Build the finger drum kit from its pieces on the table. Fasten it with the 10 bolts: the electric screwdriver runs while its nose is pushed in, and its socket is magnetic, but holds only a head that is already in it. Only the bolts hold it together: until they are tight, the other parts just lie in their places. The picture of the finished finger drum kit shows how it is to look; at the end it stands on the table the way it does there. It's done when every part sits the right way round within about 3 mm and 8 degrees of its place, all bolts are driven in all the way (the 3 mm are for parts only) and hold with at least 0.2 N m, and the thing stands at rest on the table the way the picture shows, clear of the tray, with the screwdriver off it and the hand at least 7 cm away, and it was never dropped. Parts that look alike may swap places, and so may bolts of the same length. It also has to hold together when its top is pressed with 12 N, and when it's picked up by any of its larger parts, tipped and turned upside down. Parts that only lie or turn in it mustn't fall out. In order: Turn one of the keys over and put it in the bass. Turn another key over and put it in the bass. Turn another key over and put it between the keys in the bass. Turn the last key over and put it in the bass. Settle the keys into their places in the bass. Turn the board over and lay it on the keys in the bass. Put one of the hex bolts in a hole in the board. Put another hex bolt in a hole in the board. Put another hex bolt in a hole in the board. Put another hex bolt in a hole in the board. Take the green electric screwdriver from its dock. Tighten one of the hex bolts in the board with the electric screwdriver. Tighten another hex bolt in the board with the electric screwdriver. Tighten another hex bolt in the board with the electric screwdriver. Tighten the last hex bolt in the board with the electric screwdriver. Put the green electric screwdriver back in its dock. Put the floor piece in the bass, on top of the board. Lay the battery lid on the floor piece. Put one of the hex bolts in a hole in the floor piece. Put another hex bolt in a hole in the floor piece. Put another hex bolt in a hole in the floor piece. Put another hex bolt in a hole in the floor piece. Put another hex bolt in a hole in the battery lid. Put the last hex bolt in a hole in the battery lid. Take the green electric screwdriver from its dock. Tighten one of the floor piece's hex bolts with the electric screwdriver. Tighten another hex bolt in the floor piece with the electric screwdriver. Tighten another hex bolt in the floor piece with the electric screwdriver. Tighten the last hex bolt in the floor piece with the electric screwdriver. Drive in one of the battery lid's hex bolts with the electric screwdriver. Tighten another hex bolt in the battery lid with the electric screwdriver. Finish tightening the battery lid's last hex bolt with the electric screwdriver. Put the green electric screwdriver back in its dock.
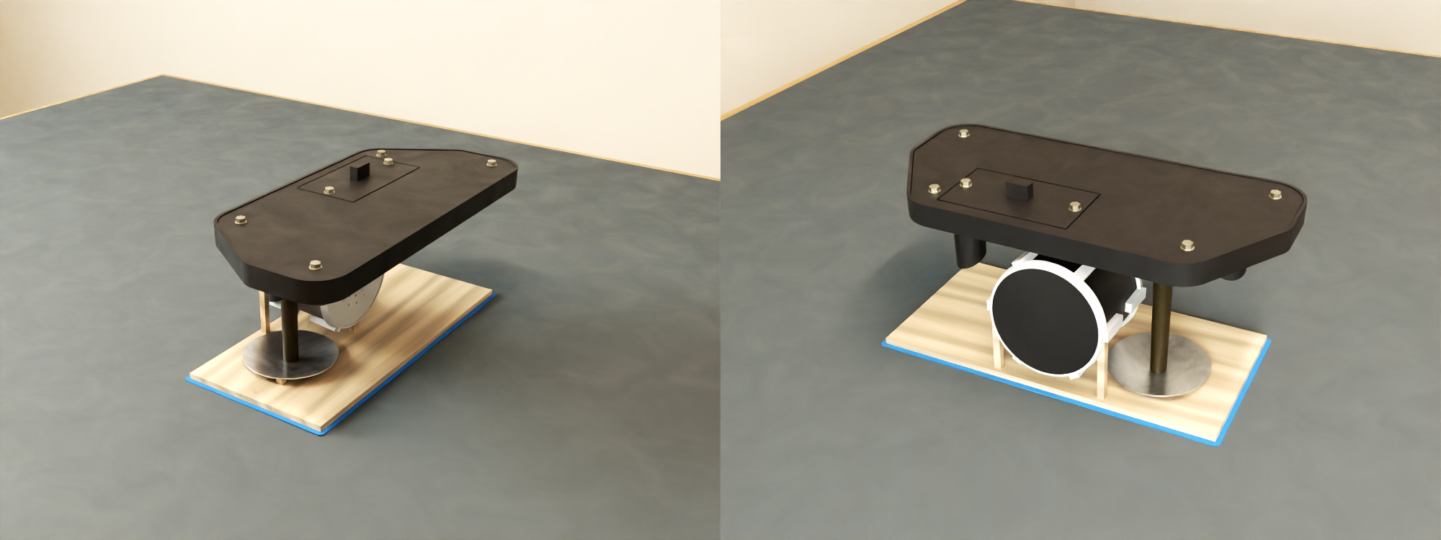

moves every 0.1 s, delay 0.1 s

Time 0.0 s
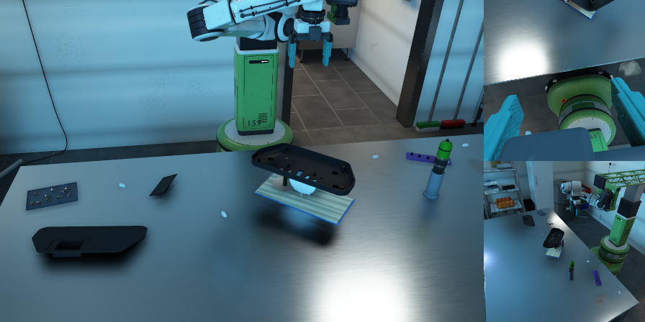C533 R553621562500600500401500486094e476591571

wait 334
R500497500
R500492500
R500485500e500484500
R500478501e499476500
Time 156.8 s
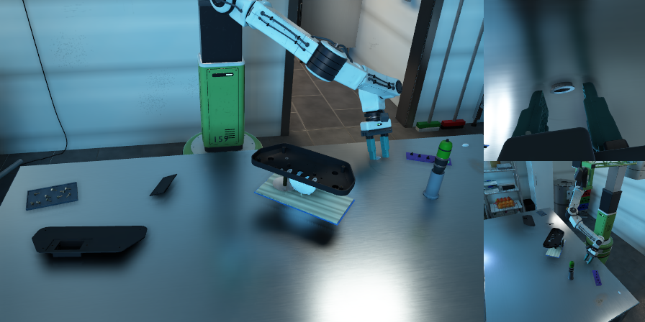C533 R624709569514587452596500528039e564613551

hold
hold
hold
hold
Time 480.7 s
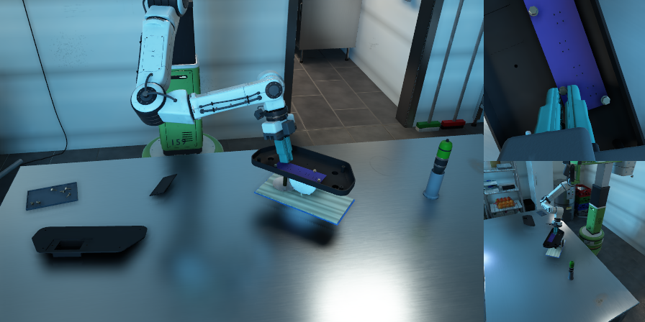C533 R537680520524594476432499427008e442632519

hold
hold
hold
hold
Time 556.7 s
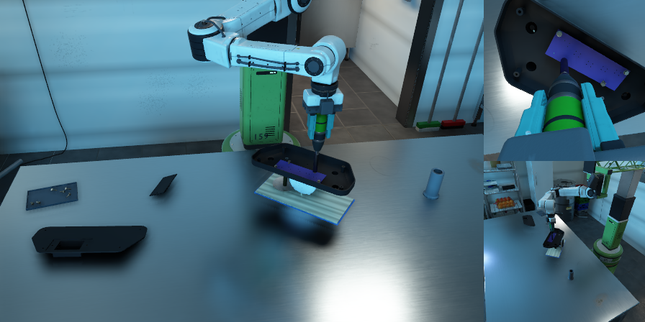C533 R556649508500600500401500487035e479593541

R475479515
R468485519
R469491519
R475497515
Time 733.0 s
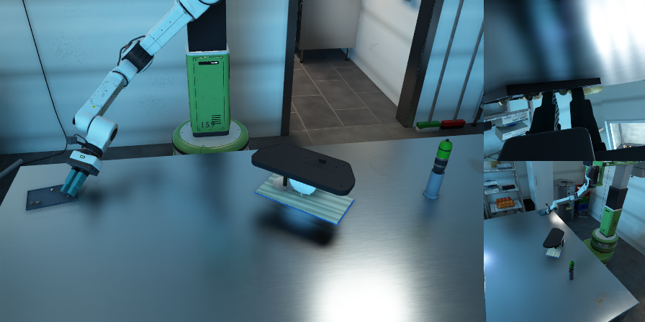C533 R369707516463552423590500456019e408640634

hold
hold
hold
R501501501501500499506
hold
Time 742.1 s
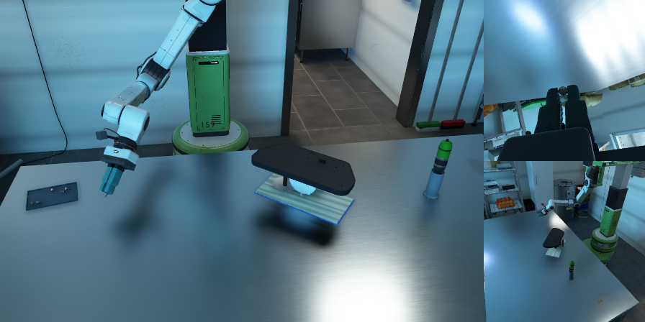C533 R410692496471564429586485451008e421651620

R551489479503503492500e490481464
R553489480503503491500
R553488480503503491500
R552487481503503491500e516495465
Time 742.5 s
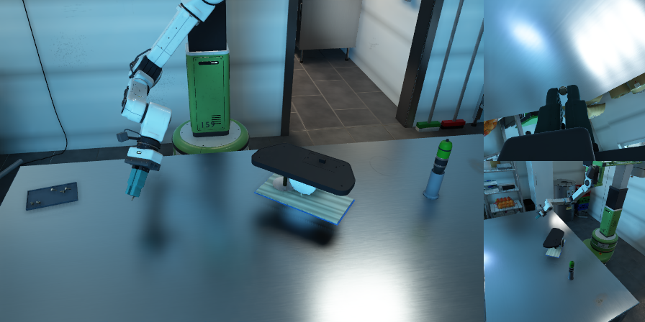C533 R435686486476570433580476446008e422646605

R553488482504503491500
R553488485504504490500e516490464
R553489487504504490500e513486463
R553488488504505490500e509477460
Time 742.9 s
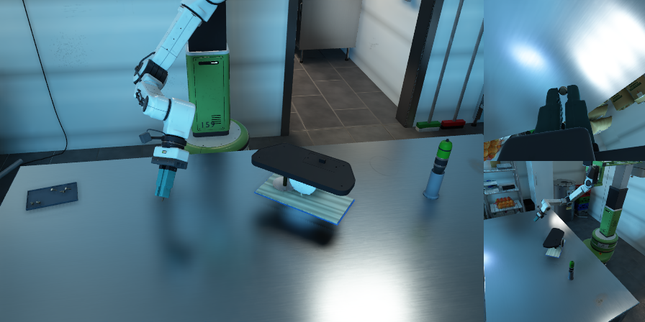C533 R455682480482576438574469441008e428642589

R554489489504505490500e513477461
R555489491505505490500e520481464
R555490493506505490500e523481466
R556489495506505490500
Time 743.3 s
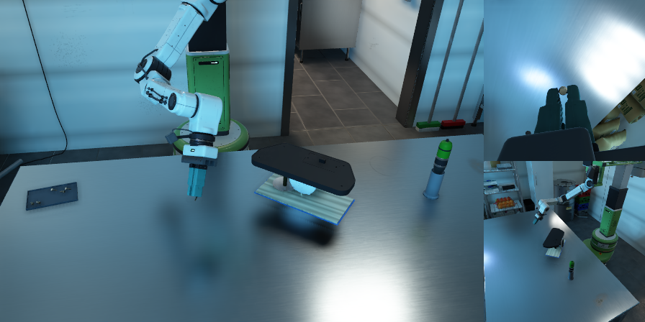C533 R478678476489583445564463433008e435633574

R556489497505506490500
R557490500506506490500
R557489502506506490500
R557490504507507490500
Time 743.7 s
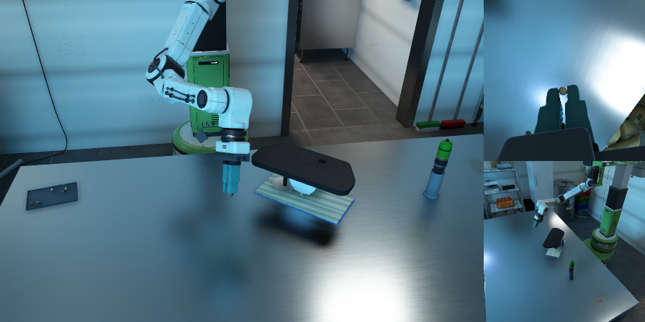C533 R505673475498589454551461423008e450629564

R557491506507507490500
R556491509507506490500
R556491512507506490500
R555492515507507491500
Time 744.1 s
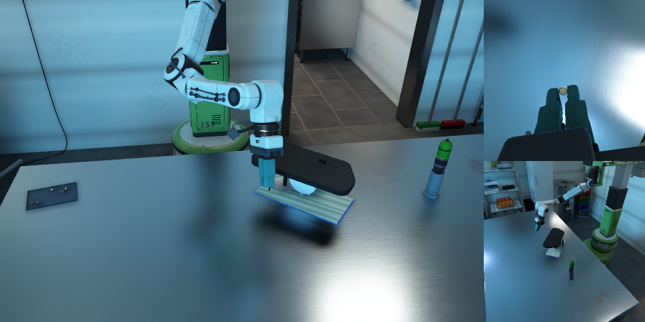C533 R526670478506592462539463416008e465626557

R554492517507507492500
R553492519508507492500
R553492521508507492500
R553493524508506492500
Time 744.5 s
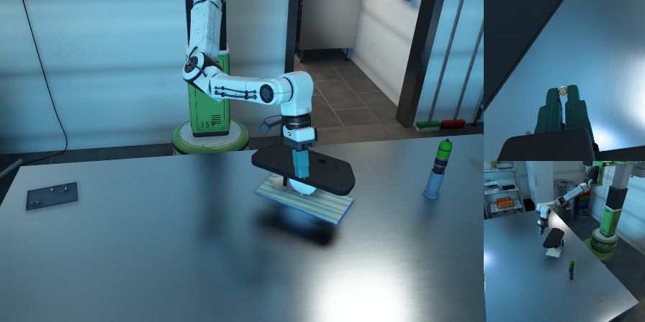C533 R549666485514595472526469408008e479623555

R552494527507506493500
R551495528507506494500
R550495529507506494500
R549495530507506494500
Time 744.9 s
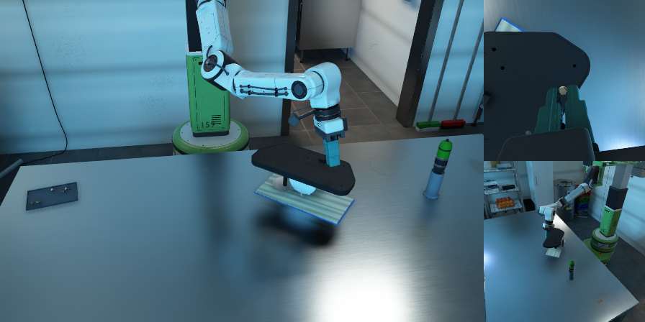C533 R571664497521596480514477404008e493621556

R548495531507506494500
R547495532507505495500
R546496532507505495500
R547496533507505495500
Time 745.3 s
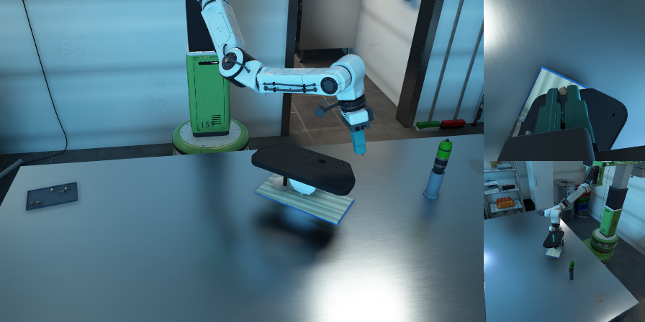C533 R591662510527596488505487401008e506620558

R547496533506504496500
R544496532506504497500
R539496530505504497500
R533497525504503497500
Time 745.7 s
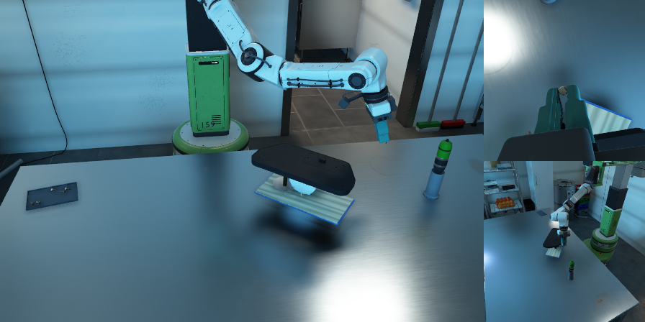C533 R610661524531595495497496400008e519616563

R526498520503502498500
R517500513502501499500
R510501508501500499500
R504501503
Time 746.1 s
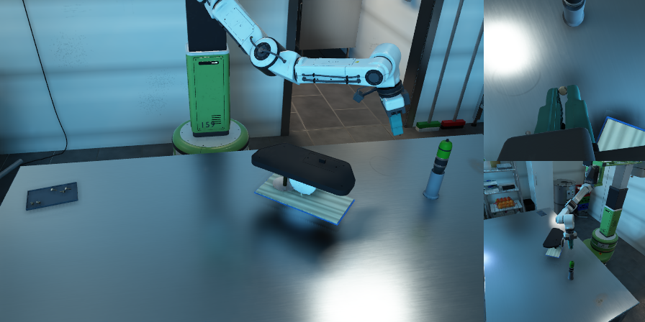C533 R621661531534594498495500400008e525615565

hold
hold
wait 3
B502496500
B508488500
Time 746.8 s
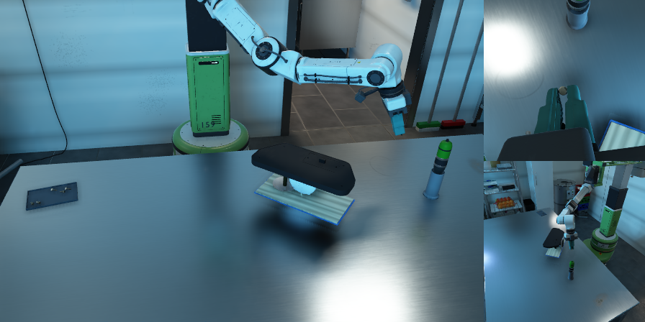C533 R621661532534594499495500400008e524615565

B515478500
B520470501
B525462501
B529456500
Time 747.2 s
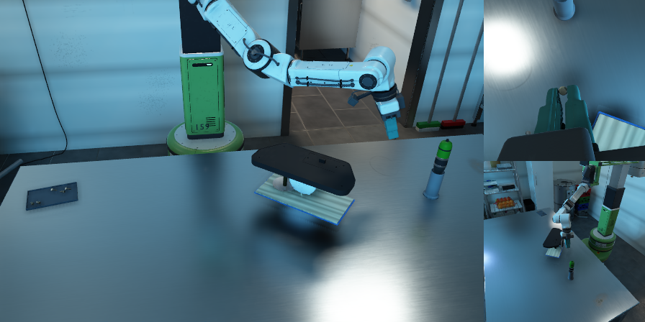C533 R611661523534594499495500400008e513615555

B532451501
B534448501
B535448501
R500500500500501500500 B534450500
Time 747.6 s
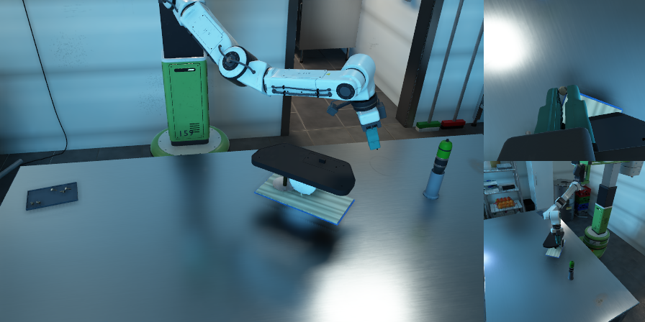C533 R589661504534594499495500400008e494615537

B530454500
B526459501
B522466501
B517475500
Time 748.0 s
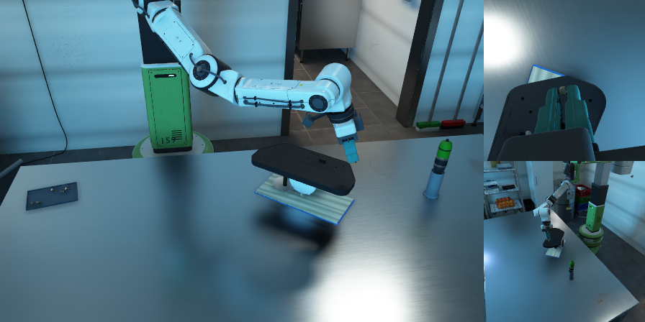C533 R575661492534594499495500400008e478615524

B511485500
hold
hold
hold
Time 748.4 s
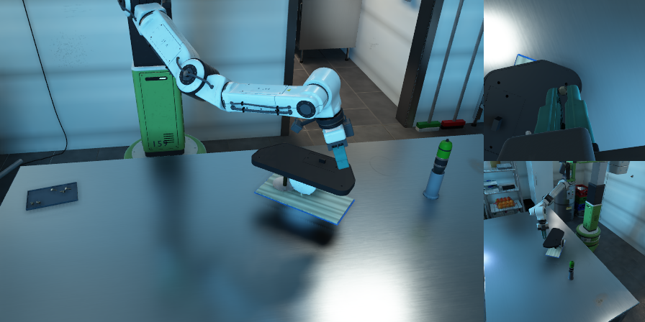C533 R571661487534594499495500400008e474615520

hold
hold
hold
hold
hold
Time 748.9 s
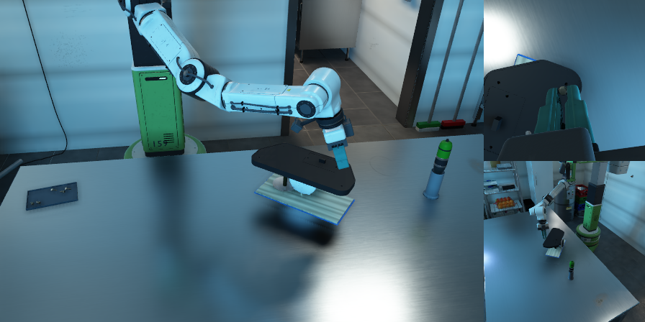C533 R571661487534594498495500400008e474615520

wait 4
R500503500
R499508500
R499513500
R498516499
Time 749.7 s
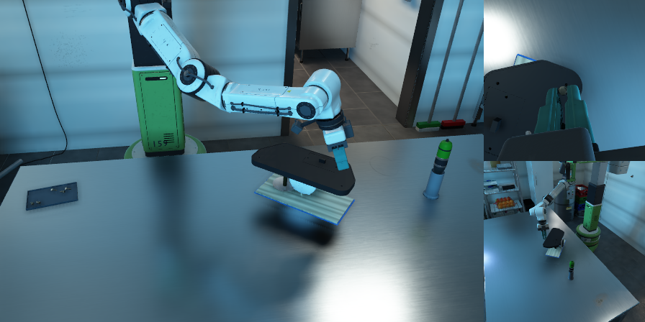C533 R570663487534594499495500400008e474616521

R499515500
R499512500
R500506500
hold
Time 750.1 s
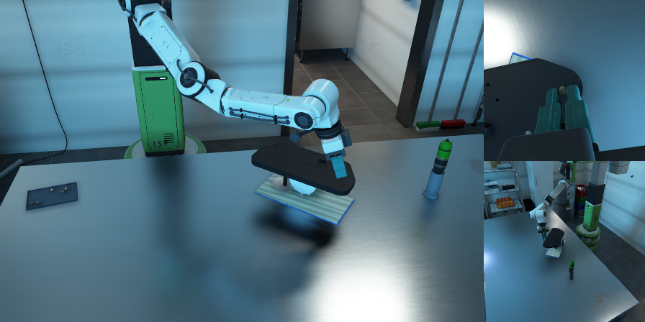C533 R570669487534594499495500400008e474618522

hold
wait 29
R499502501
R498507501
R498510501
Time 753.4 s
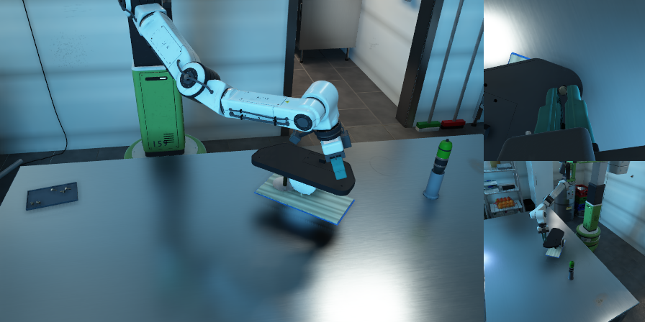C533 R570670487534594499495500400008e474618522

R499511501
R500509501
R500507501
R500504500
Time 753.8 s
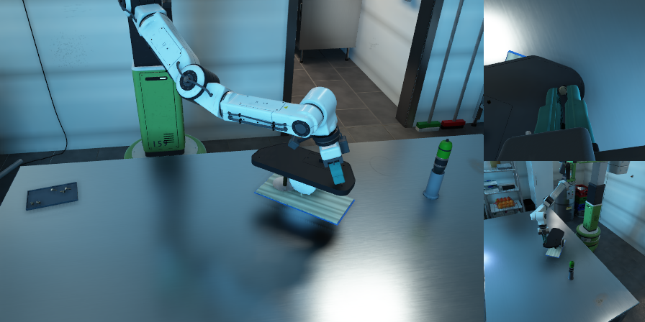C533 R570674487534594499495500400008e474620523

R500502500
hold
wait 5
R500500500
R500501500
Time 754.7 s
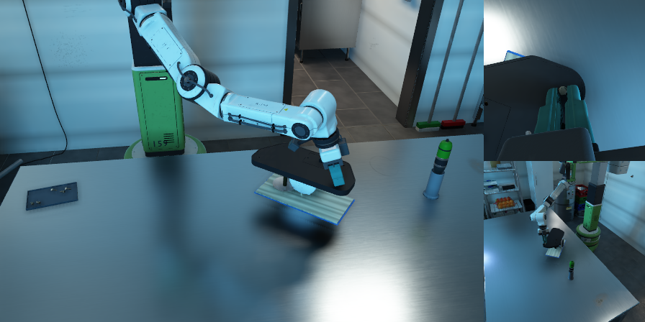C533 R570675487534594498495500400008e474620523

R500502500
R500503501
hold
hold
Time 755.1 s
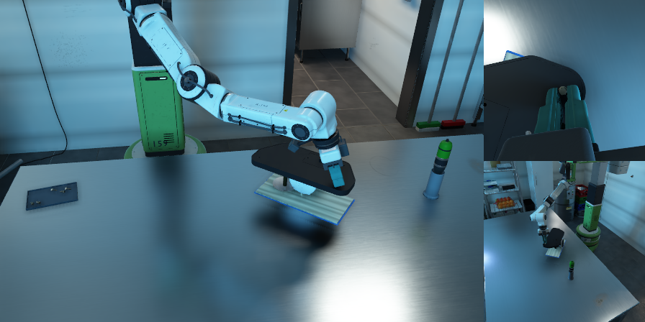C533 R570676487534594498495500400008e474620523

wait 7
R500500499
hold
R500501499
hold
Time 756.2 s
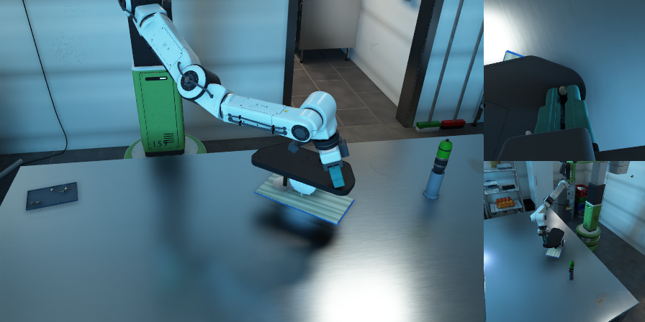C533 R570676487534594499495500400008e474620523

hold
hold
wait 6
R500500500500500500507
hold
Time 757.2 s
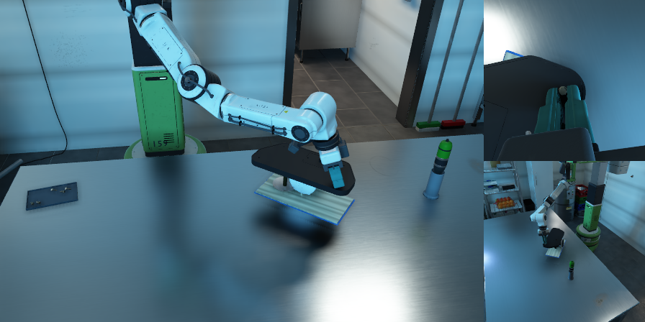C533 R570677487534594499495501400008e474620523

hold
hold
hold
R500500500
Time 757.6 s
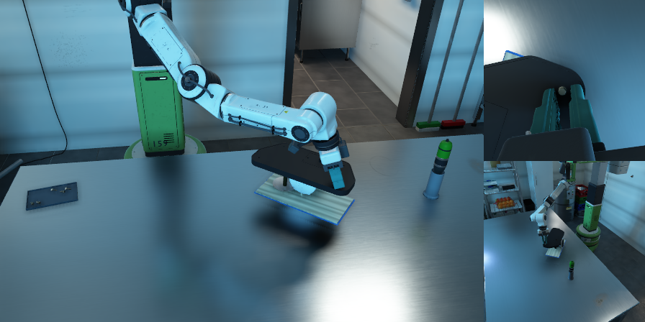C533 R570677487534594499495501400015e474620523

hold
hold
hold
hold
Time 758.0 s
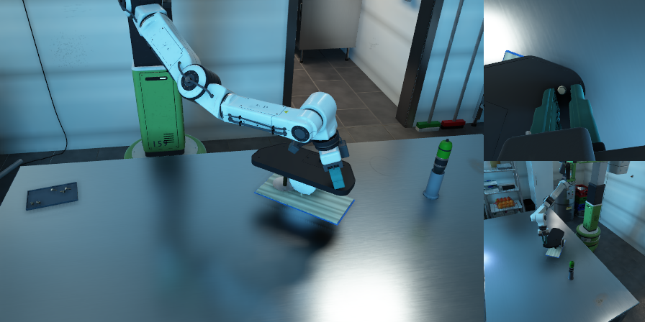C533 R570677487534594499495501400015e474620523

hold
hold
hold
hold
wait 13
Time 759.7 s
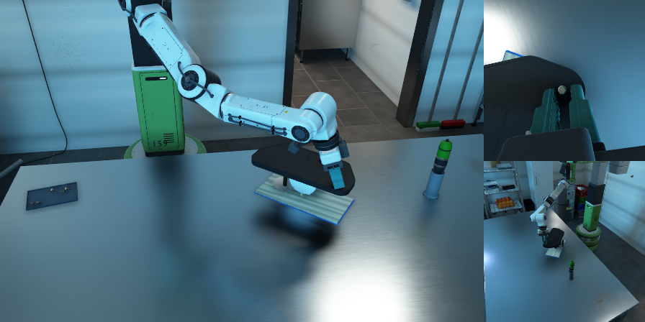C533 R570677487534594499495501400015e474620523

hold
hold
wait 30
R500496500
R500489500500500500504
